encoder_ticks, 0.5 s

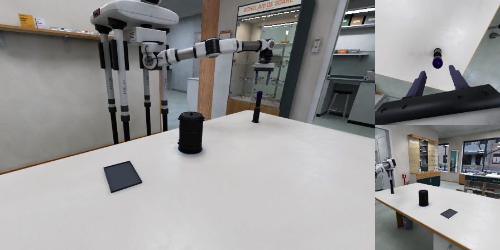R joints -30 103 -98 42 -76 94 131, 675 538 267, 1 0 -100, -86 -51 -1, 56. Torso joints 658. Base. Camera 1242 -581 377, -71 62 -34, 65 76 3
1704,3218,935,2521,1182,3120,3541,56,658,0,0,2048

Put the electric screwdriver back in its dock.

done
